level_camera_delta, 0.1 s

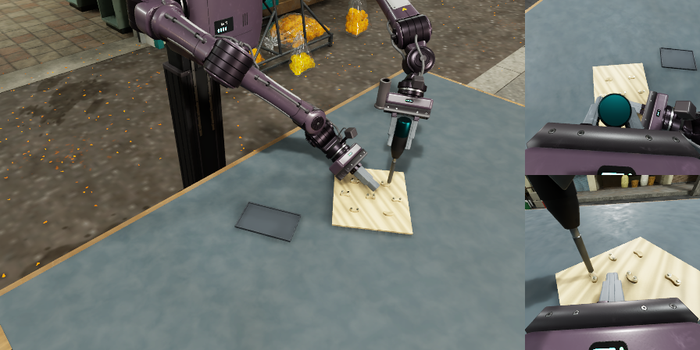R 302 750 863, 70 47 -55, -62 0 -79, 0. L 346 613 870, -20 82 -54, -94 0 35, 35. Base. Camera 772, 0 64 77, 100 1 0

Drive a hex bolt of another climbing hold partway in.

R498509501501500502500 L501502500501500500465 B500500500
